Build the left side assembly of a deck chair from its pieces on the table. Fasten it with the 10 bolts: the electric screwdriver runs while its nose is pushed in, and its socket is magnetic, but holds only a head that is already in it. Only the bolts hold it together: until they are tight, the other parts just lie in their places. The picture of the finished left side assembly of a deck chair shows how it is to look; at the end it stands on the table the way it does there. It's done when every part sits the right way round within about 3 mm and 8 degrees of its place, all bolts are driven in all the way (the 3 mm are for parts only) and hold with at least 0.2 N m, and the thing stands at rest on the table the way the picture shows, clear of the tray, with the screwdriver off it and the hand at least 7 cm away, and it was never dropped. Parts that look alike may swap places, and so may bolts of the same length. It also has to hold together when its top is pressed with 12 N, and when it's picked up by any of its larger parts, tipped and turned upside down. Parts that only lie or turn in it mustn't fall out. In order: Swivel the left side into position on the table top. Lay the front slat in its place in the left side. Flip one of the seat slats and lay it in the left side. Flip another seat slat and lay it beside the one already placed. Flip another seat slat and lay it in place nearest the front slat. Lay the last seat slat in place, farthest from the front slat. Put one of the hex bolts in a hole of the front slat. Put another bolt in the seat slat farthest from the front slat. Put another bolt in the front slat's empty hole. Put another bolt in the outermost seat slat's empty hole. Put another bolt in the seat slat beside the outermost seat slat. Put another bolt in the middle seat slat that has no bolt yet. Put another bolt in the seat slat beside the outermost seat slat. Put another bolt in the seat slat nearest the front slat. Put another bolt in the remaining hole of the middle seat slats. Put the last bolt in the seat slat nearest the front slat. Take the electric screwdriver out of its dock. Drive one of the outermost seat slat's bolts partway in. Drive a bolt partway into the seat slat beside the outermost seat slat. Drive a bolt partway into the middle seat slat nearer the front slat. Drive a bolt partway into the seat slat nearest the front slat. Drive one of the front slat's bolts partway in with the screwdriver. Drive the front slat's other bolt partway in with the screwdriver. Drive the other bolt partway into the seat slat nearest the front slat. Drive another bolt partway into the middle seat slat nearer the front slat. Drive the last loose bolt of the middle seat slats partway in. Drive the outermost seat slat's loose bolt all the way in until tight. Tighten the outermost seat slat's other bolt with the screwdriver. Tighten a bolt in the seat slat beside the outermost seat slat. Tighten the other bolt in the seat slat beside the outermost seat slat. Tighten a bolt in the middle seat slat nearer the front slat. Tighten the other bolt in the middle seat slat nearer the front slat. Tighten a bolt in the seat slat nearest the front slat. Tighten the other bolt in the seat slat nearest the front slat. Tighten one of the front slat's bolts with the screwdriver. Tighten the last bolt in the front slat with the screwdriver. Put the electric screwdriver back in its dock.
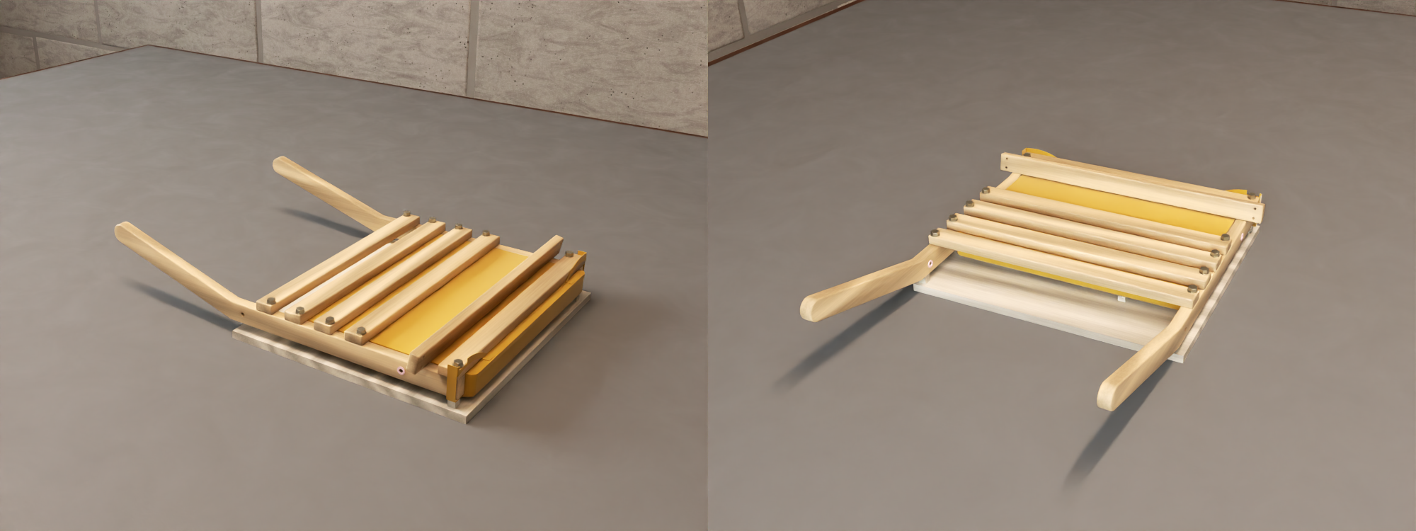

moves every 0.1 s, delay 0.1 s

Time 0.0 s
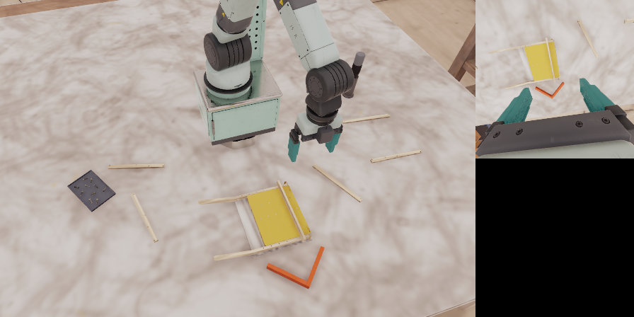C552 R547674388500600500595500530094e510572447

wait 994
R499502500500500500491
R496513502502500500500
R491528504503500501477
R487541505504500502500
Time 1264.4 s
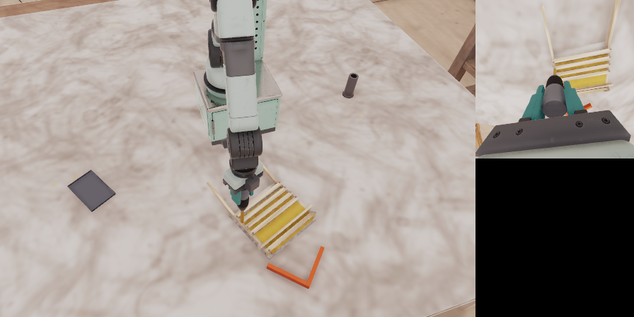C552 R504706375499600501576500565036e497583424

R507498491507500505500
R508499491507500506500
R508500491507500506500
R506500491506500505500
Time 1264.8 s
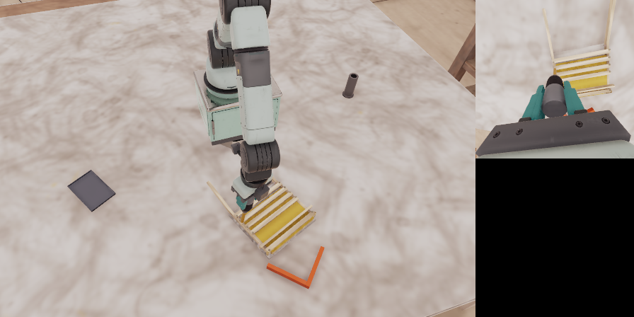C552 R507706371489599512576500565036e503587419

R506500491506500504500
R507501492506500505500
R507502492506500505500
R507502492506500505500
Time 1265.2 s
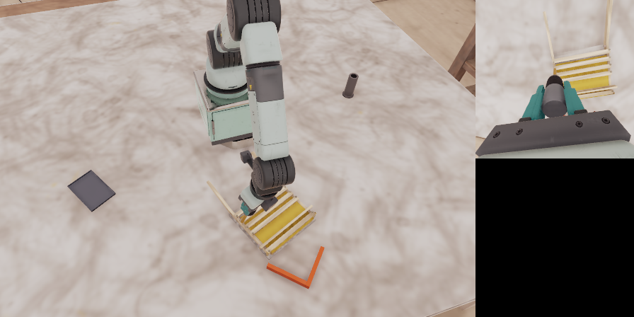C552 R510707367482596521576500565036e508593414

R506502492506500505500
R506503493506500505500
R504501496504500503500
hold
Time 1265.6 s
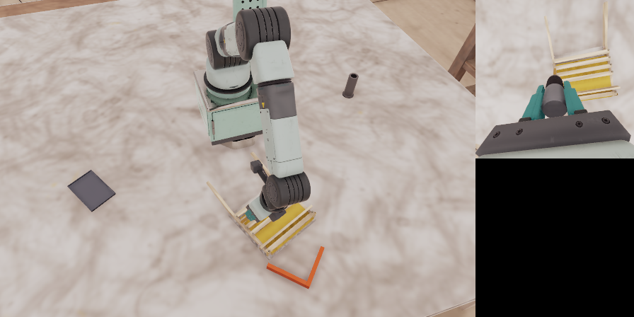C552 R512708364474592530576500565036e513602408

R500494501500501499500
R499489503498501497500
R498487504494500494500
R496490505490500492500
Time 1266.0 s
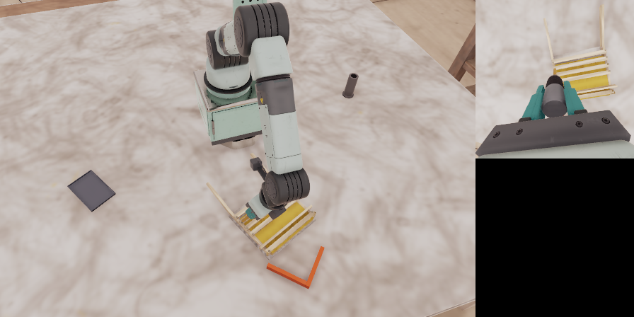C552 R512706365478594527577500564036e512599409

R495492506488500490500
R495493506488500490500
R495494506488500490500
R495495506489500491500
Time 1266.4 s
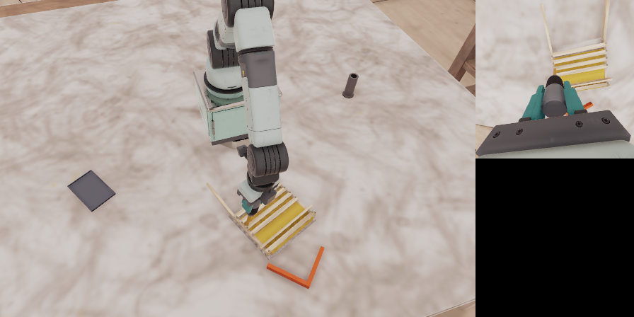C552 R510702368494600507576500564036e502586420

R496496504493500494500
hold
hold
hold
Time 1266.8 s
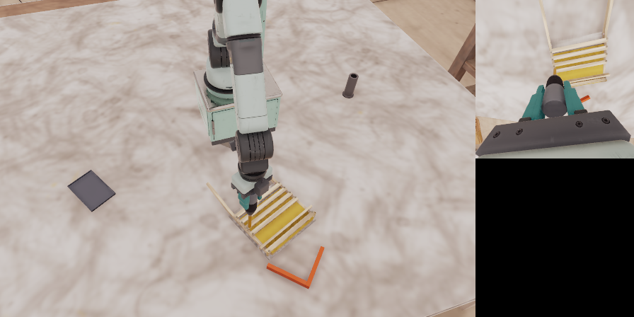C552 R509702369500600501576500564036e499583423

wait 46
R499500501
R498504502
R497506503
R497506502
